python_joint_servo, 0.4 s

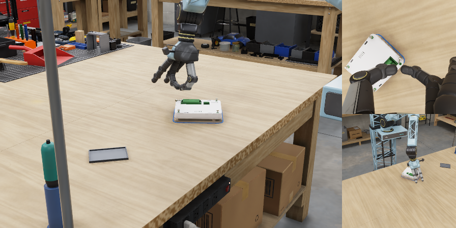R joints -17 54 -33 91 51 54 -26, 788 -6 81, -1 22 -98, 97 -24 -6, 7, tips 0 -16 158, 30 125 157, 0 14 160, -30 125 157. Torso joints 499. Camera -187 1253 602, 59 -72 -36, -78 -63 -1
arm.servo_j([-0.298, 0.942, -0.582, 1.593, 0.891, 0.946, -0.458])
arm.gripper.move(0.007)
arm.move_thumb(0.000, -0.016, 0.158)
arm.move_index(0.030, 0.125, 0.157)
arm.move_middle(0.000, 0.014, 0.160)
arm.move_ring(-0.030, 0.125, 0.157)
torso.move(0.499)

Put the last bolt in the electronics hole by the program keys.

arm.servo_j([-0.418, 0.995, -0.663, 1.556, 0.746, 0.914, -0.177])
